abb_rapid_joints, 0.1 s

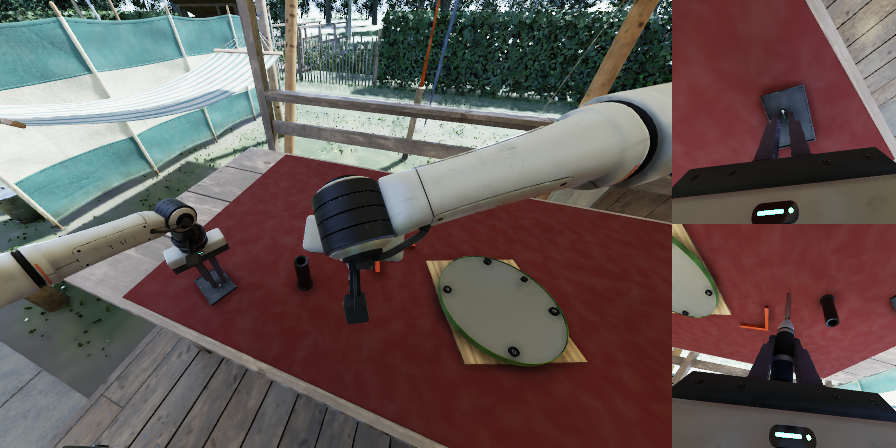R joints 109 11 -103 117 -110 85 -68, 444 -1 247, 56 -3 -83, 5 100 0, 31. L joints 57 57 -73 83 -107 77 -109, 481 388 18, 1 2 -100, -71 70 1, 15. Torso joints 380. Base. Camera 152 8 593, 72 7 -69, 9 -100 0
T_ROB_R: MoveAbsJ [109.0,10.6,-102.8,117.1,-109.6,85.2,-68.2], vmax, fine, tool0;
T_ROB_R: g_MoveTo 30.8;
T_ROB_L: MoveAbsJ [57.2,57.1,-73.1,83.3,-107.1,76.9,-109.0], vmax, fine, tool0;
T_ROB_L: g_MoveTo 15.3;
Set_torso [379.7];
Set_base [0.0,0.0,0.0];

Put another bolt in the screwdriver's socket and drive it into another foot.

T_ROB_R: MoveAbsJ [109.1,10.6,-102.7,117.1,-109.5,85.3,-68.2], vmax, fine, tool0;
T_ROB_R: g_MoveTo 0.0;
T_ROB_L: MoveAbsJ [56.9,56.9,-73.1,82.9,-107.2,76.5,-108.7], vmax, fine, tool0;
